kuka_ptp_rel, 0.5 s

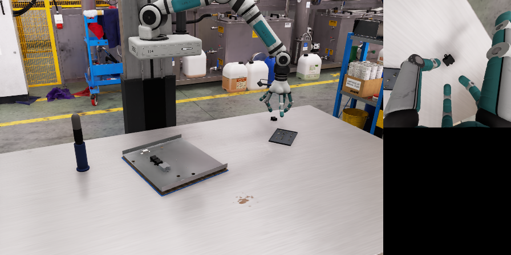R joints -55 65 75 0 40 -27, 421 516 64, 0 0 -100, 14 99 0, 55, tips 0 -36 146, 113 -37 129, 21 29 146, -20 29 146, -111 -36 131. Torso joints 780. Base. Camera 1702 -468 650, -85 35 -40, 38 93 0

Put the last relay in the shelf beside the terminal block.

PTP_REL {A1 -0.53, A2 3.12, A3 -0.41, A4 0.03, A5 -2.71, A6 0.50}
GRIP(54.9)
